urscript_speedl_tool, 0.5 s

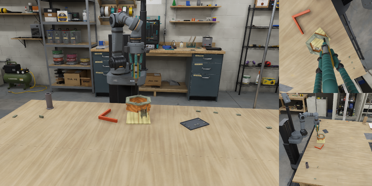R -20 328 1270, 1 100 -1, -1 1 100, 30. Base. Camera 595, 0 33 94, 100 0 0

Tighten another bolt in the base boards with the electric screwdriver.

speedl(in_tool([0.000, 0.000, 0.004, 0.00, 0.00, 0.00]), a=5)
rq_move(215)
set_base([0.000, 0.000, 0.000])
